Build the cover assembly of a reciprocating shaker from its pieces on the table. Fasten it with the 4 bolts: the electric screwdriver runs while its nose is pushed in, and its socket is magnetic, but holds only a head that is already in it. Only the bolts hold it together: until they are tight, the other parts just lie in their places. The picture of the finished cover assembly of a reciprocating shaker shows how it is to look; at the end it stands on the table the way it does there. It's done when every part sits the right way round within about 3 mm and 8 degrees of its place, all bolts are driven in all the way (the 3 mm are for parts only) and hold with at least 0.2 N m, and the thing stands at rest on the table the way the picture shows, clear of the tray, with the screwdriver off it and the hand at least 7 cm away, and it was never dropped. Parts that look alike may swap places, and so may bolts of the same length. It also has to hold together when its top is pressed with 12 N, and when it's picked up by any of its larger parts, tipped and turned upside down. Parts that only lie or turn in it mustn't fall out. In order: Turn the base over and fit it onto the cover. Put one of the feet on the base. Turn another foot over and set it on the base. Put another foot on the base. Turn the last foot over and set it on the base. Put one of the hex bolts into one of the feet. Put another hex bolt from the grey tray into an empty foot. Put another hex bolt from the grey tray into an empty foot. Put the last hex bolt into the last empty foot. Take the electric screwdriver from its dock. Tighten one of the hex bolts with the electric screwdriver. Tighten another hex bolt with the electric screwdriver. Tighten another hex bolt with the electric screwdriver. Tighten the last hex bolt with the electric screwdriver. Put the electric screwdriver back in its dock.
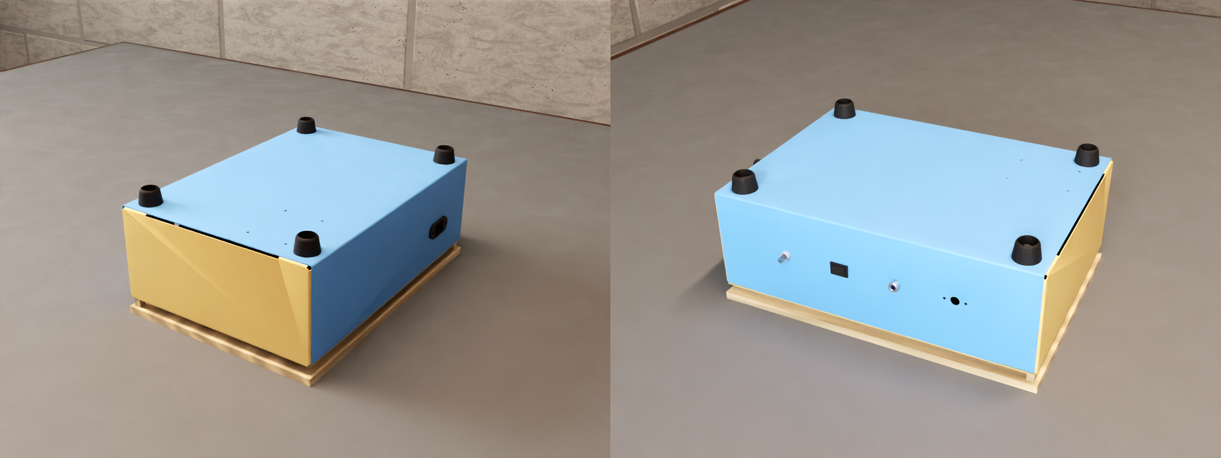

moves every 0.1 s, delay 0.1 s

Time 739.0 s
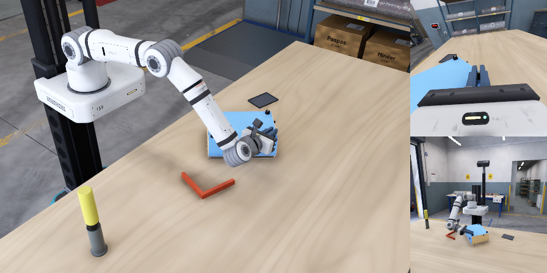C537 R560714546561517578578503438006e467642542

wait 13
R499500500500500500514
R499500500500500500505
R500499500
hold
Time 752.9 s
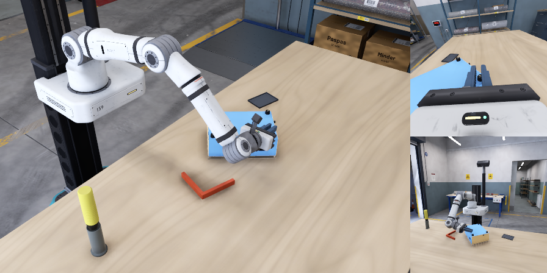C537 R557708544558520579581500441011e466638541

R468473476489490498540
R463478472487489498534
R460481471486488499500
R458482471486487499500
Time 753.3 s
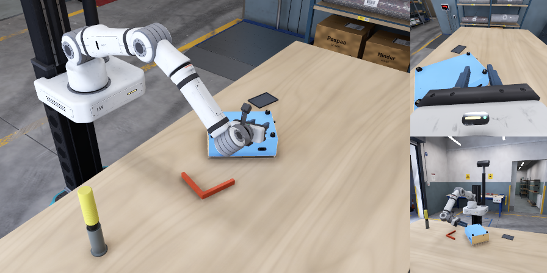C537 R544698534548532582588489453044e460627537

R457483470486487498500
R456485468486488498500
R454487467486488498500
R453487466486487499500
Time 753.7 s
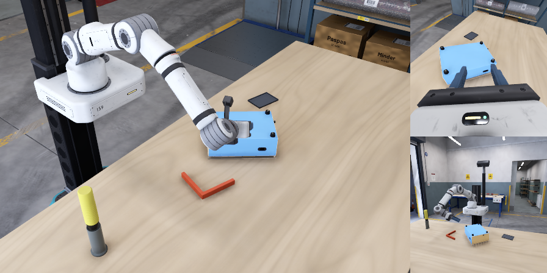C537 R529692523537545581593480469056e451619533

R454487466486487499500
R456488466486488499500
R456490466486488498500
R457491466486488498500
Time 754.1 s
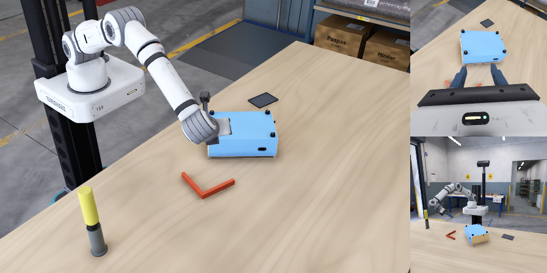C537 R508687508523562575596474492056e443612530

R456490466486488498500
R455488466486487499500
R454489466486487499500
R456490466486488499500
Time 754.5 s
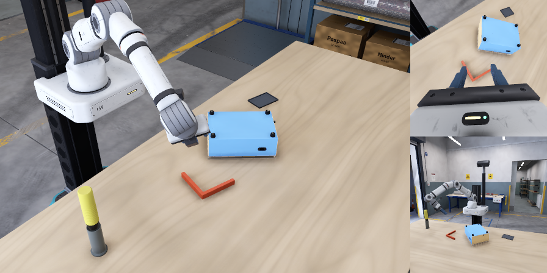C537 R489682494513575565595472514056e435606528

R457491466486488498500
R456490465486488498500
R457490465486488499500
R458491465485488499500
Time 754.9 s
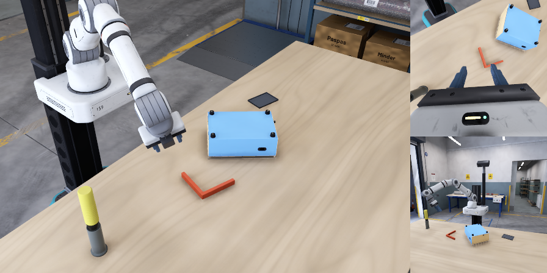C537 R471678480506586551590474535056e427600528

R458492464485488498500
R456492464486488498500
R454492464486488499500
R454492465486488499500
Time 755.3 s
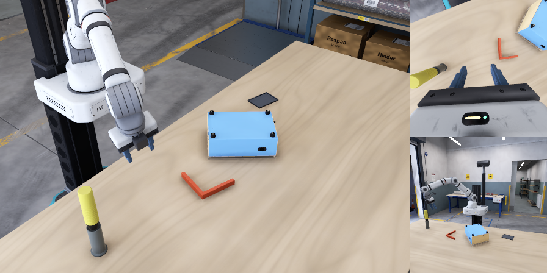C537 R454675465501594533582480554056e419596528

R455493465486488499500
R456494464486489498500
R459501467486489498500
R464508471487490499500
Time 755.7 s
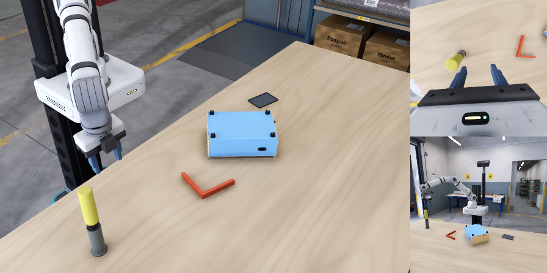C537 R435672450500599514571490570056e410592528

R472513476490491500500
R481515481492494500500
R489514488495496500500
R495509495
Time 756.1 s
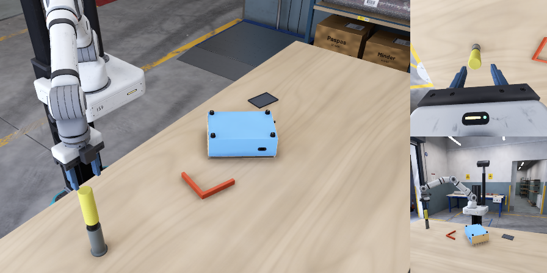C537 R425678441500600501563499578056e405591527

R498505499
hold
R500501500
hold
hold
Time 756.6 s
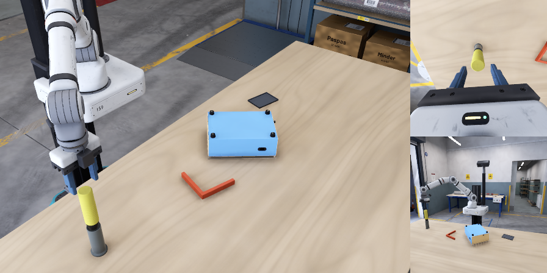C537 R424680440500600500562500578056e404592526

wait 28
R499502500
R499506499
R498514499
R498520499
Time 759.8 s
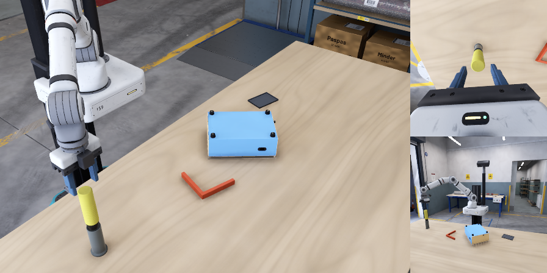C537 R424681440500600500562500578056e404592526

R499527501
R500532502
R500533502
R499529501
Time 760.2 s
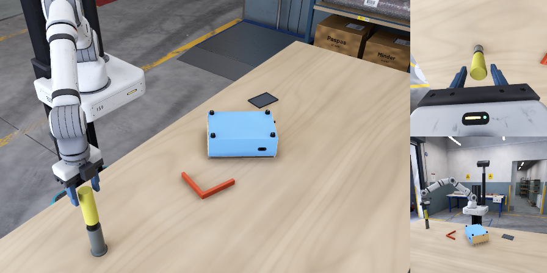C537 R423691440500600500562500578056e405596523

R499523500
R499519500
R500513500
R500508500
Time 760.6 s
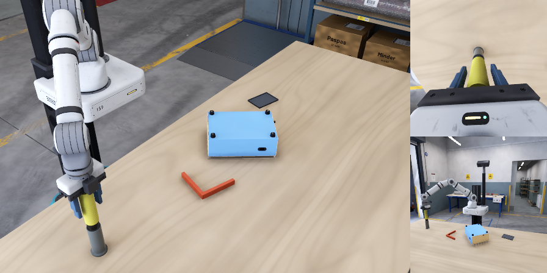C537 R423701440500600500562500578056e405600520

R500504500
hold
hold
R500499500500500500460
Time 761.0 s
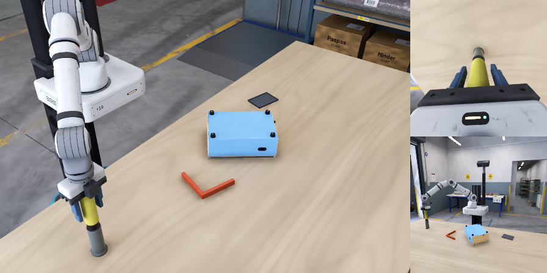C537 R423704440500600500562500578056e405601519

R500499500500500500460
R500500500500500500460
R500500500500500500460
R500500501500500500460
R500500501500500500490
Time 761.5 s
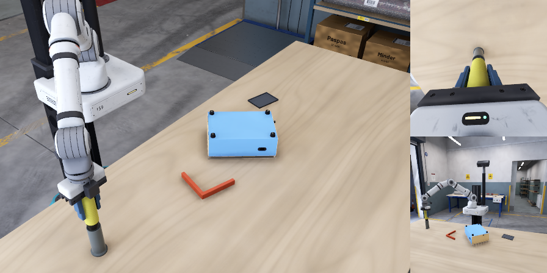C537 R423704440500600500562500578038e405601519

R500500500500500500490
R500500500500500500490
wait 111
R500496500
R500492500
R500482500
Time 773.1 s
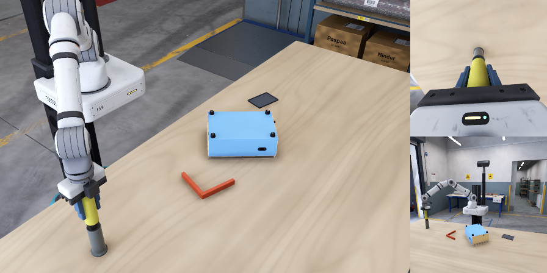C537 R423704440500600500562500578038e405601520

R500472500
R499465500
R498461500
R499459500
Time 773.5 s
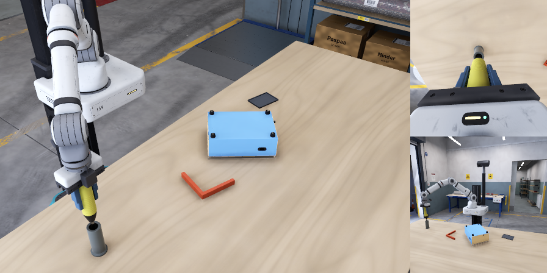C537 R423693440500600500562500578038e405597522

R500458499
R503460501
R505461505
R510464513
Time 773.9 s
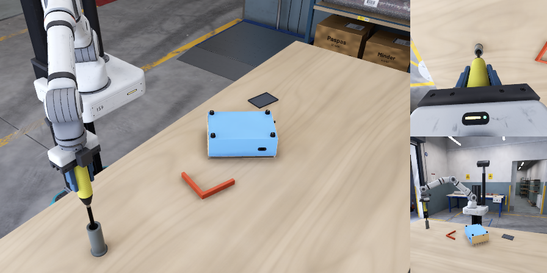C537 R423679440500600500562500578038e404592526

R516466521
R524472531
R529478538
R532483541
